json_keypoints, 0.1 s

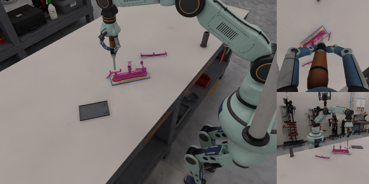R 626 164 228, 3 -1 -100, 97 -23 3, 22, tips 0 -25 144, 14 7 142, -14 7 142. Base. Camera -13 787 836, 42 -55 -73, -80 -60 -1
{"arm": {"points": [622.5, 164.4, 348.2, 605.2, 168.5, 227.7, 645.8, 158.9, 228.8], "thumb": [0.0, -25.1, 144.3], "index": [14.0, 7.1, 142.2], "middle": [-14.0, 7.3, 141.9]}, "base": [0.0, 0.0, 0.000]}

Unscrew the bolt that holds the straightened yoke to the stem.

{"arm": {"points": [621.6, 163.3, 348.2, 613.0, 169.8, 227.9, 636.6, 156.5, 228.6], "thumb": [0.0, 2.9, 128.3], "index": [-5.1, -9.8, 126.1], "middle": [5.9, -9.7, 125.0]}}
